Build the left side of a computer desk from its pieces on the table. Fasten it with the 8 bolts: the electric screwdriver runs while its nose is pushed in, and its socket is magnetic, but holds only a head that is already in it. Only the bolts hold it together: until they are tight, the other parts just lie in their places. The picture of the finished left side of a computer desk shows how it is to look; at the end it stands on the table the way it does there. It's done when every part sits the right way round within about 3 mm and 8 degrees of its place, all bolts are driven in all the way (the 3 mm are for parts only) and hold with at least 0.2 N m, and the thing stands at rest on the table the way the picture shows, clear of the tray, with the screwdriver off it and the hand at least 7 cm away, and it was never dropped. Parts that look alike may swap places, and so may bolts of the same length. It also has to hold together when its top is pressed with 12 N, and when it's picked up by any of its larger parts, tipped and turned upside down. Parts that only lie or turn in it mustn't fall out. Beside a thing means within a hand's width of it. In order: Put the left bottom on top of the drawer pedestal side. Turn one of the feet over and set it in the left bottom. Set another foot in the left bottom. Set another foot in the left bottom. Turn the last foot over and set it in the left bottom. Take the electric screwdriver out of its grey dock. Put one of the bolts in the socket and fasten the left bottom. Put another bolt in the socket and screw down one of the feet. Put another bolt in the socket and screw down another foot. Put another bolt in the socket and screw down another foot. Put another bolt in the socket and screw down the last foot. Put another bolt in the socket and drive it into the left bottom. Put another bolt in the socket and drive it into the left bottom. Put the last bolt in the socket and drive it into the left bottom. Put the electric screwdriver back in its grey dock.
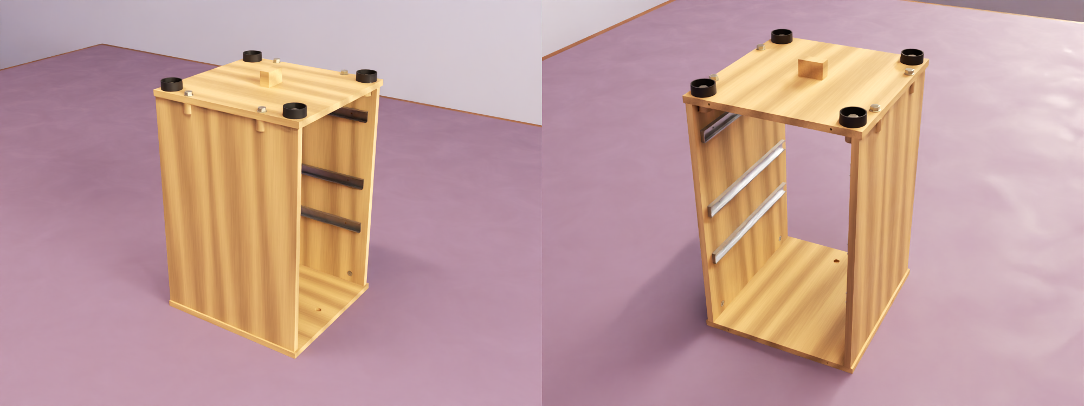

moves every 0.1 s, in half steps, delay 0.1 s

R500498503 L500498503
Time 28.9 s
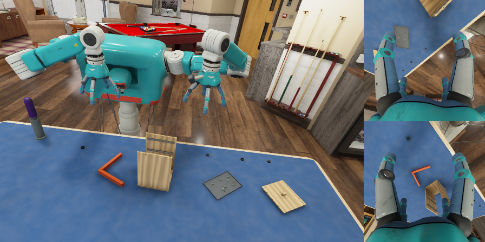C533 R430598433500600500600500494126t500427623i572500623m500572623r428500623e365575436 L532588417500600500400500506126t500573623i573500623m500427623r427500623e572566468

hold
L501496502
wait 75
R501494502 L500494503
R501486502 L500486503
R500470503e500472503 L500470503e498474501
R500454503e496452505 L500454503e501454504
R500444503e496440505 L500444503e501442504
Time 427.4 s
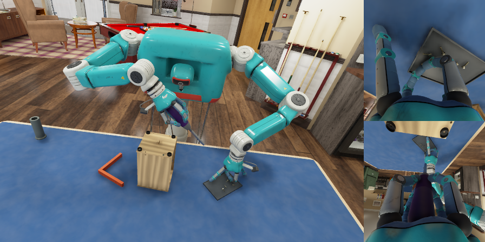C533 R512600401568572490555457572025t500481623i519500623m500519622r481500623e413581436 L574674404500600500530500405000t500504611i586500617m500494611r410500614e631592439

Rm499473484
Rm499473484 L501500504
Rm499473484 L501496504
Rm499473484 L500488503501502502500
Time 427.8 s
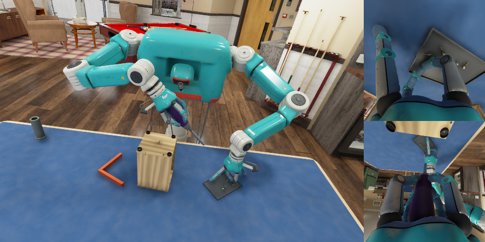C533 R512600401568572490555457572025t500481623i519500623m500519622r481500623e413581436 L574674404500600500530500405000t500504611i586500617m500494611r410500614e631592439

Rm499473484 L501474502501506509500
Rm499473484 L503460498501514519500
Rm499473484 L508450494502522530500
R502498503m499473484 L510446490499528540500
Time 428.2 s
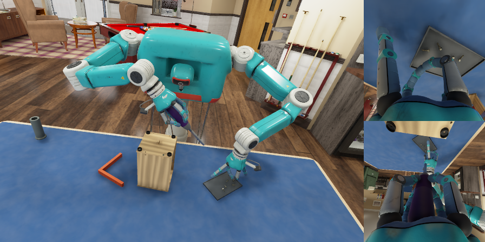C533 R512600401568572490555457572025t500481623i519500623m500519622r481500623e413581436 L574668404490599501523504403000t500504611i583500619m500494611r413500616e634589440

R507502503m499473484 L511444487495532548500
R518514502m499473484 L512444486493534552500
R534530500m499473484 L514444482490532551500
R549544500m499473484 L513448481487530551500
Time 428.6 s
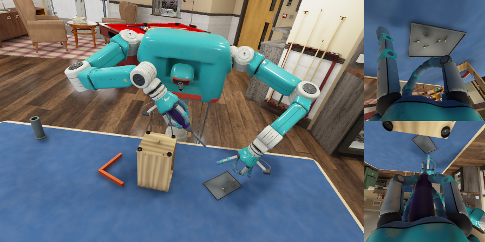C533 R516604401568572490555457572025t500481623i519500623m500519622r481500623e416584435 L576655400453588504495502400000t500504611i583500619m500495611r413500616e645584450

R555550498m499473484 L514454478486528549500
R549546497m499473484 L513462481487522544500
R536532499m499473484 L510472486489516533500
R520516501m499473484 L504484492493510517500
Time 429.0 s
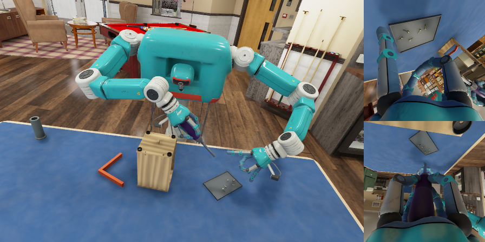C533 R526614400568572491555457572025t500481623i519500623m500519622r481500623e425589434 L578647396429570507480489403000t500504611i583500619m500495611r413500616e646588454

R508504501m499473484 L500492497497504507500
Rm499473484
Rm499473484
R498494501m499473484
R498494501m499473484 L500496503
Rm499473484
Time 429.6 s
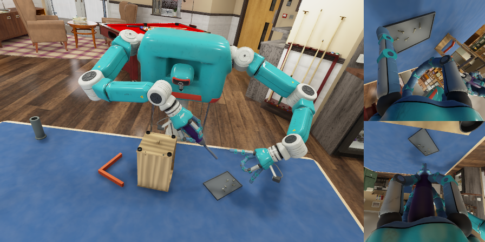C533 R527615400568572490555457572025t500481623i519500623m500519622r481500623e426589434 L578647395427568507479487403000t500504611i583500619m500495611r413500616e646589454

Rm499473484
Rm499473484
Rm499473484
Rm499473484
Rm499473484
Rm499473484
Rm499473484
Rm499473484
Rm499473484 Lt500497498
Rm499473484
Rm499473484
Rm499473484
Rm499473484
Rm499473484
Rm499473484
Rm499473484 L492498503
Rm499473484 L478500503i505500497r499500499
Rm499473484 L455502505
Rm499473484 L433504509498498501500
